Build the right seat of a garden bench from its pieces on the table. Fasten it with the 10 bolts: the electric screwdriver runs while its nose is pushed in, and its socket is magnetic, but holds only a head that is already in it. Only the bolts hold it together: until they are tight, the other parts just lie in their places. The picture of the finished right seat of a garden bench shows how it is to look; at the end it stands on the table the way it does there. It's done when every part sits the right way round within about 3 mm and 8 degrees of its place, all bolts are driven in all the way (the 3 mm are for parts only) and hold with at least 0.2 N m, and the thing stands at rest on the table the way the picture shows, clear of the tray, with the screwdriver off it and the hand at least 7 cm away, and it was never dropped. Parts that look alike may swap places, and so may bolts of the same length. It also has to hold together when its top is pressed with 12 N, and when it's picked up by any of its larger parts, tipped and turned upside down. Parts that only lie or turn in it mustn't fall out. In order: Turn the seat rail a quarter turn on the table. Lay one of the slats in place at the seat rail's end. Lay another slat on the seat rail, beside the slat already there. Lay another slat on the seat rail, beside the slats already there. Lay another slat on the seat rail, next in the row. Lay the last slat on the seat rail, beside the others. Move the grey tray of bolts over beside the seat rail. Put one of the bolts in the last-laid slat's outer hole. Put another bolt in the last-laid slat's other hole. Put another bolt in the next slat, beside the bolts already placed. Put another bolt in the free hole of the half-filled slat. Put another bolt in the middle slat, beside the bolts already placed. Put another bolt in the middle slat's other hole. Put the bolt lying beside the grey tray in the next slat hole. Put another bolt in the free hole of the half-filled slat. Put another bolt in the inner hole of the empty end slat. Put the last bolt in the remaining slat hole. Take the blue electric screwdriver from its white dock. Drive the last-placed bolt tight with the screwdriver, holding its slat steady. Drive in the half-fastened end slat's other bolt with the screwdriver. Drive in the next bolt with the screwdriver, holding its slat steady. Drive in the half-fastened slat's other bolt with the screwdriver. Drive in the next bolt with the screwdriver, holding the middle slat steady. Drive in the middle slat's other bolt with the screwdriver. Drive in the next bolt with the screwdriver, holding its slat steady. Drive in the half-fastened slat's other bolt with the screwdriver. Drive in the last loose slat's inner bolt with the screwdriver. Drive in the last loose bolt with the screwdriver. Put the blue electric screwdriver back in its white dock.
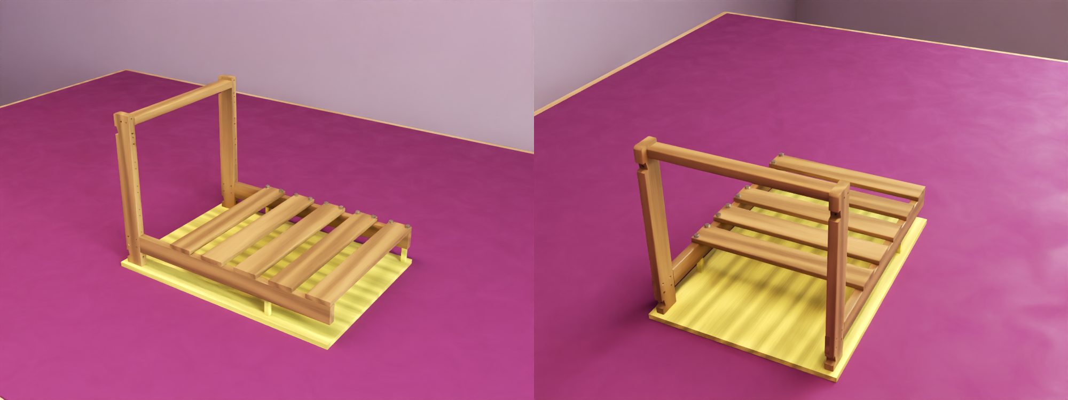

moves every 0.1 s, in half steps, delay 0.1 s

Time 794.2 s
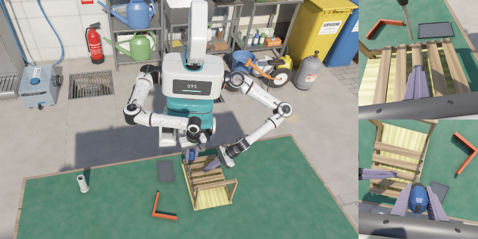C545 R529800472500600500404500473034e456736490 L552836478429568483475499597000e656761531

hold
hold
hold
hold
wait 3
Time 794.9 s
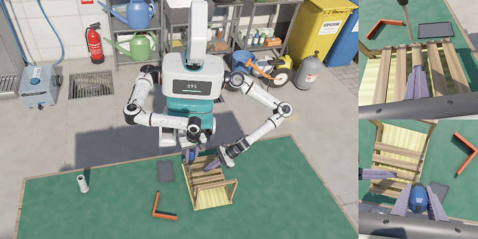C545 R529800472500600500404500473034e456736490 L552836478429568483475499597000e656761531

hold
hold
hold
hold
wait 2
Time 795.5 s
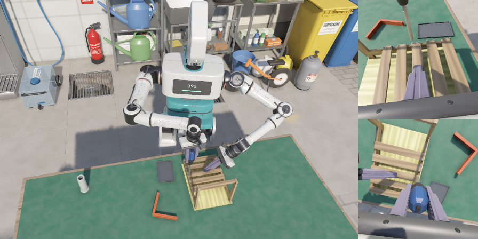C545 R529800472500600500404500473034e456736490 L552836478429568483475499597000e656761531

hold
hold
hold
hold
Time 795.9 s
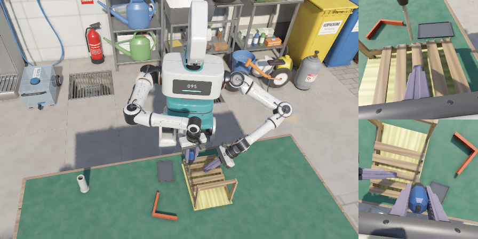C545 R529800472500600500404500473034e456736490 L552836478429568483475499597000e656761531

hold
hold
hold
R498502499
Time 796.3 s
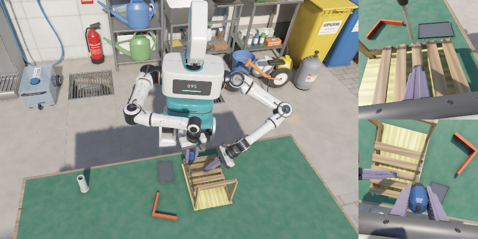C545 R529800472500600500404500473034e456736490 L552836478429568483475499597000e656761531

R498506499
R498510499
R500512500
R501510498
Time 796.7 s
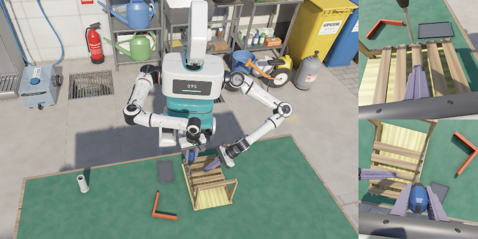C545 R528801472500600500404500473034e456737490 L552836478429568483475499597000e656761531

R501508498
R500506500
R502508501
R500510500
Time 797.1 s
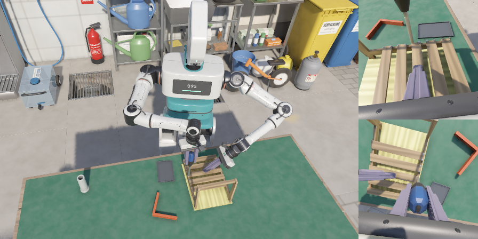C545 R528803472500600500404500473034e456738490 L552836479429568483475499597000e656761531

R500512500500498500500
R500514500
R500516500
hold
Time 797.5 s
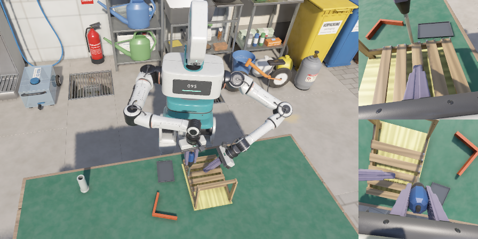C545 R528804472500600499404500472034e456739490 L552836479429568483475499597000e656761531

R498512499
hold
R498512499
R498514499
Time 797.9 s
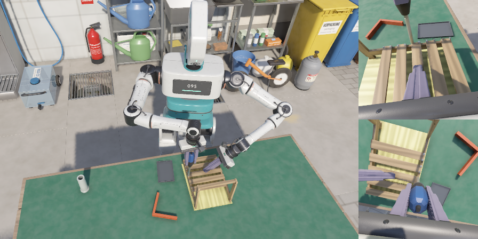C545 R528805472500600499404500472034e456739490 L552836479429568483475499597000e656761531

hold
R498516499
hold
R498516499
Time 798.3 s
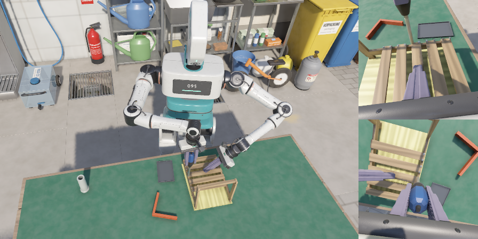C545 R528805472500600499404500472034e456739490 L552836479429568483475499597000e656761531

hold
R498518499
hold
R498518499
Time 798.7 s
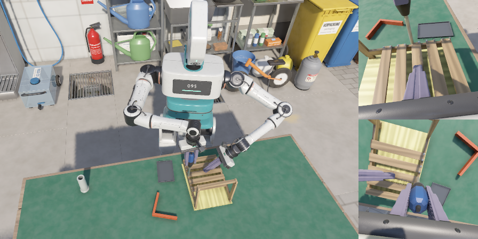C545 R528805472500600499404500472034e456739490 L552836479429568483475499597000e656761531

hold
R498518499
hold
hold
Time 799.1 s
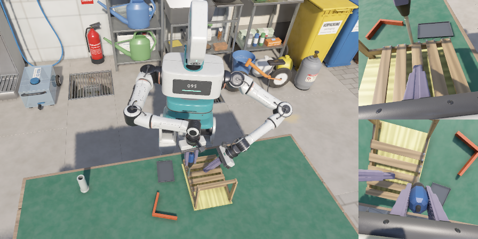C545 R528805472500600499404500472034e456739490 L552836479429568483475499597000e656761531

hold
hold
hold
hold
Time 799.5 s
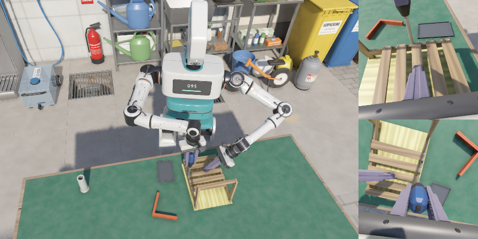C545 R528805472500600499404500472034e456739490 L552836479429568483475499597000e656761531

hold
hold
hold
hold
